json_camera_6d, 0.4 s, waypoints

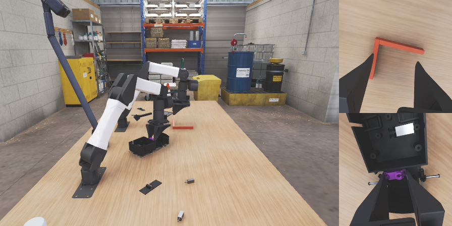R -89 128 1081, -2 99 15, -73 -12 68, 36. L 27 -11 1364, -7 95 30, -3 -30 95, 75. Camera 498, -1 -96 -30
{"right": {"position": [-0.089, 0.128, 1.081], "rotation": [-0.687, 0.098, -0.720, -0.727, -0.121, 0.676], "gripper": 0.036}, "left": {"position": [0.027, -0.011, 1.364], "rotation": [-0.997, -0.058, -0.054, -0.034, -0.301, 0.953], "gripper": 0.075}}

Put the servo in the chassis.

{"right": {"position": [-0.089, 0.131, 1.082], "rotation": [-0.687, 0.095, -0.720, -0.726, -0.121, 0.677], "gripper": 0.032}, "left": {"position": [0.027, -0.010, 1.364], "rotation": [-0.997, -0.058, -0.053, -0.033, -0.301, 0.953], "gripper": 0.075}}
